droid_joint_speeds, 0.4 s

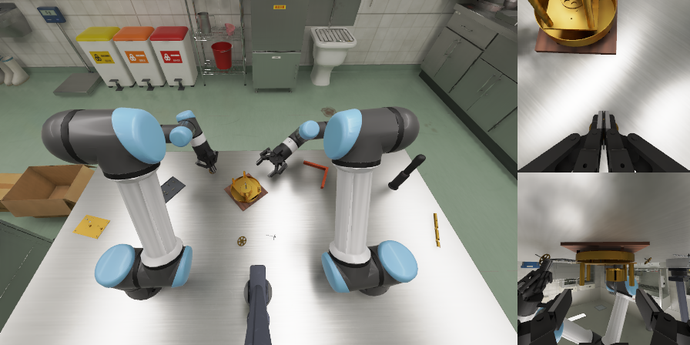R joints 7 36 95 77 36 30, 508 -37 84, -57 75 -35, -80 -61 0, 85. L joints -1 25 107 112 73 38, 552 226 41, -32 -30 -90, -67 75 -1, 1. Camera -86 -1 856, 60 -1 -80, -2 -100 0

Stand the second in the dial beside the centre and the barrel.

[0.05, -0.12, -0.01, 0.14, 0.02, -0.25, 0.48, 0.00, -0.10, -0.05, -0.14, -0.01, -0.05, 1.00]
